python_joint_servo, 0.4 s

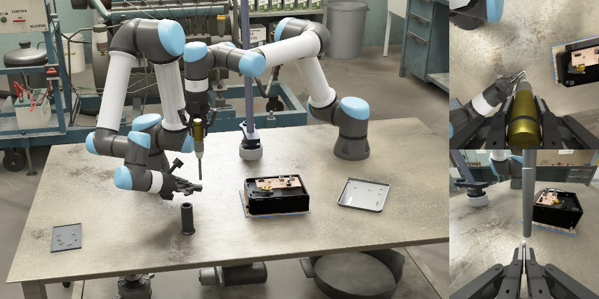R joints -28 13 133 85 52 20, 371 -265 73, -31 87 -39, 94 34 0, 2. L joints 55 32 58 90 90 40, 367 -244 289, 0 -1 -100, 26 97 -1, 37. Camera 2127 -376 1045, -90 11 -43, 14 99 -3
right.servo_j([-0.485, 0.228, 2.314, 1.486, 0.905, 0.345])
right.gripper.move(0.002)
left.servo_j([0.953, 0.555, 1.005, 1.572, 1.565, 0.690])
left.gripper.move(0.037)

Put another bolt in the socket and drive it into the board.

right.gripper.move(0.000)
left.servo_j([0.956, 0.548, 1.032, 1.591, 1.566, 0.769])
left.gripper.move(0.027)
